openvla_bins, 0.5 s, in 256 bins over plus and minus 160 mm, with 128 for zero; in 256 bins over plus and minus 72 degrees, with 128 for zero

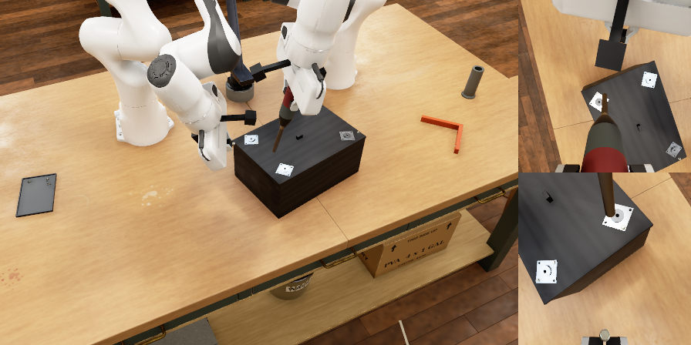R -77 -70 1144, 41 47 78, 3 85 -53, 2. L 70 -166 1033, -22 64 74, -25 -77 59, 35. Camera 998, 0 -70 -71

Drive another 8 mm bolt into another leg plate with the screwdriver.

128 128 128 128 128 128 10 120 120 98 143 97 117 1
